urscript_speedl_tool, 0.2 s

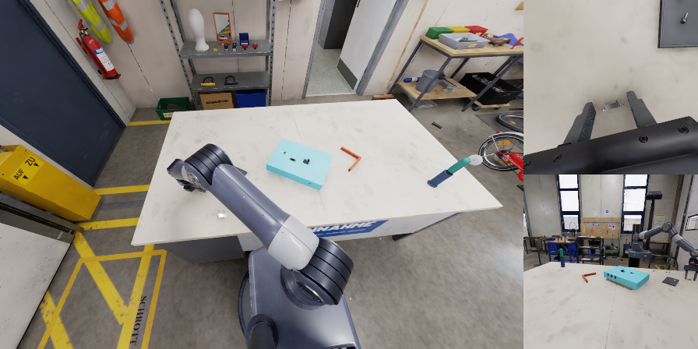R -329 785 476, 4 98 17, 97 0 -24, 51. Base. Head -6 54. Camera 801, 0 81 59, 100 0 0

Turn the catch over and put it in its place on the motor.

speedl(in_tool([0.003, 0.000, 0.001, 0.00, 0.00, 0.00]), a=5)
rq_move(151)
set_base([0.000, 0.000, 0.00])
set_head([0.00, 0.00])
